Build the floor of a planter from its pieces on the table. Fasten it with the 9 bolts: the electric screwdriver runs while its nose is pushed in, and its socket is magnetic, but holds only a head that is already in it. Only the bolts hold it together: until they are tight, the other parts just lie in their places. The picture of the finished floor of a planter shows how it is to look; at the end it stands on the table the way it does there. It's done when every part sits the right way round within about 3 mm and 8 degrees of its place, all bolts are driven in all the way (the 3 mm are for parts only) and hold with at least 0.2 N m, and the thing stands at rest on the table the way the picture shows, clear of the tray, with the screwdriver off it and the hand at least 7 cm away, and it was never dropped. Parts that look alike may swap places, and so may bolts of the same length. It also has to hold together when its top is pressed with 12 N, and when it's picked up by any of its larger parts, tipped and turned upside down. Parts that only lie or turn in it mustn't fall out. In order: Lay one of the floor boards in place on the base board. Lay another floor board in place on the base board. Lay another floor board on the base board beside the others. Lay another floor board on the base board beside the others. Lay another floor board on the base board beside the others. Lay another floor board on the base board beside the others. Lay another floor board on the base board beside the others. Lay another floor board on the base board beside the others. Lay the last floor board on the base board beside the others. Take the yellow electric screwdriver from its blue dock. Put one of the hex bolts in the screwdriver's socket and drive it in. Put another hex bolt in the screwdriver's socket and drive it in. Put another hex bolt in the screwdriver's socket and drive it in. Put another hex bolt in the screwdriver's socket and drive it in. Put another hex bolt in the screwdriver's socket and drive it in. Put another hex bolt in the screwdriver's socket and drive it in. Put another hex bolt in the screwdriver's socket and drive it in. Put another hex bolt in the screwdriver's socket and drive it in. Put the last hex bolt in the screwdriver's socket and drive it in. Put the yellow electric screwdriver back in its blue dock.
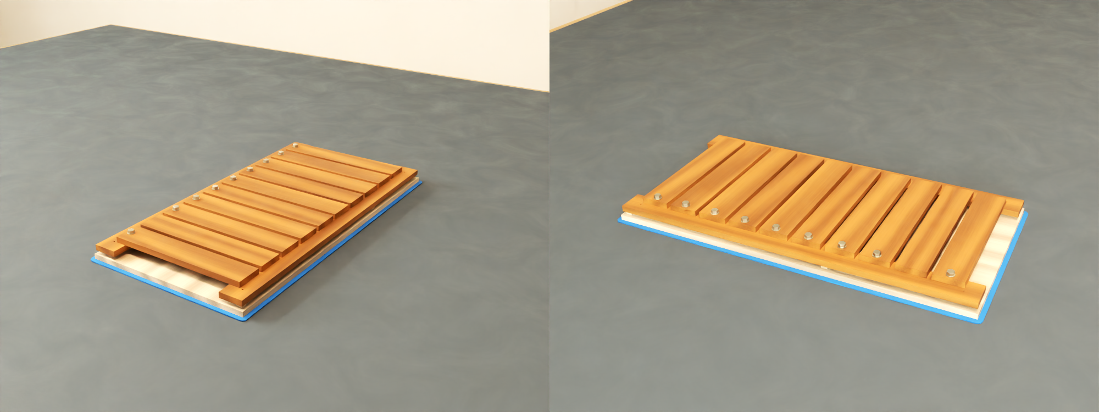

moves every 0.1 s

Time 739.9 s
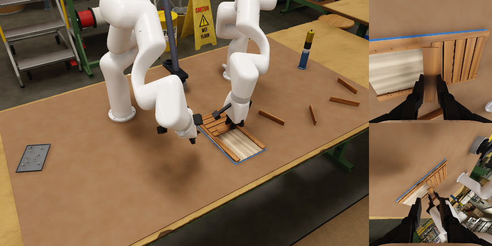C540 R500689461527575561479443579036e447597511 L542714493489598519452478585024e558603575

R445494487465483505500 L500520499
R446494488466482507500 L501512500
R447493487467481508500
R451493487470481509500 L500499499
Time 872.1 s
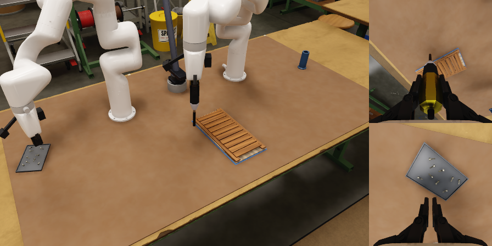C540 R353709462500600500428500569007e408589530 L503658478501600501498499600033e552606571

R492507500500451500500
R492506501500454500500
R493507501500453500500
R493508502500451500500
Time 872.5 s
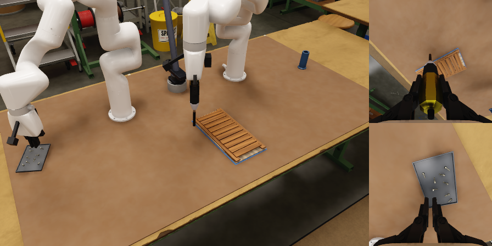C540 R350711463500600500401500515007e413590519 L503658478501600501498499600033e552606571

R494508501500451500500
R491507501499451500500
R492508500499450500500
R491508501500452500500
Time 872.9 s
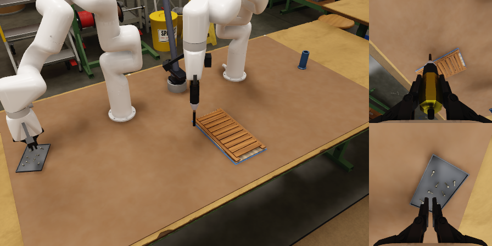C540 R347714463500600500416500446007e414591513 L503658478501600501498499600033e552606571

R493508501500451500500
R492508501500451501500
R493510501499458501500
R495512499500471500500
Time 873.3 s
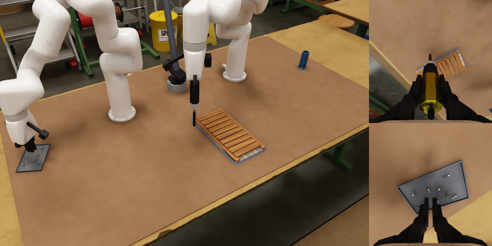C540 R343719463500600500477500403007e412593509 L503658478500600501498499600033e552606571

R497510500500483500500
R499504499500493500500
hold
hold
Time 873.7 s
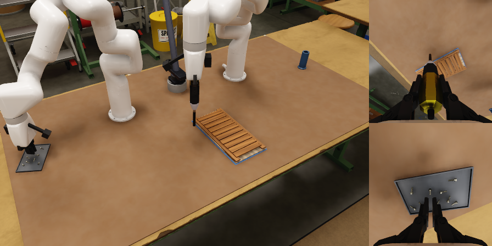C540 R342721463500600500492500400007e411594506 L503658478501600501498499600033e552606571

hold
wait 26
R500501500
R503505501
R504508501
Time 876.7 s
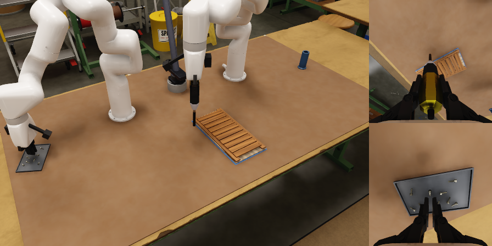C540 R343723463500600500492500400007e411594505 L503658478501600501498499600033e552606571

R504509501
R500506499
R500504500
R499502499
